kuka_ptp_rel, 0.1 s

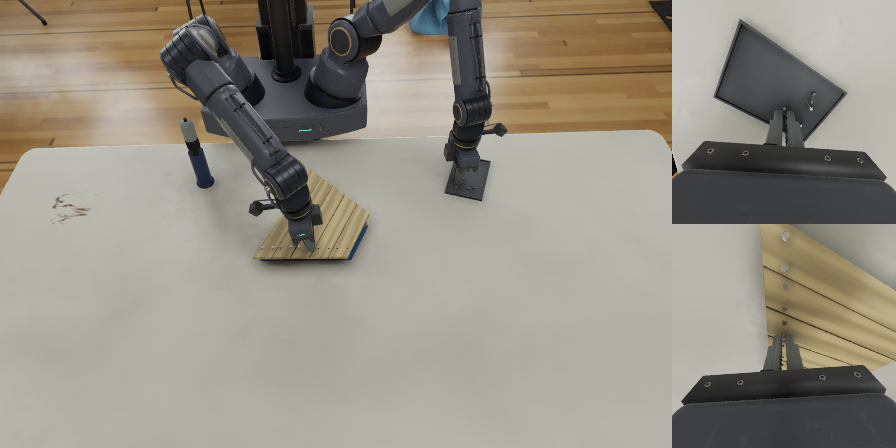R joints -20 70 11 61 -25 57 -56, 561 83 51, 0 15 -99, -100 -9 -1, 6. L joints 46 29 4 110 -32 31 -101, 329 461 15, 0 0 -100, 99 12 0, 4. Torso joints 478. Base. Camera 1290 173 1011, -63 -2 -77, 1 100 -4

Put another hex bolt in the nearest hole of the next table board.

R: GRIP(6.2)
L: GRIP(0.0)
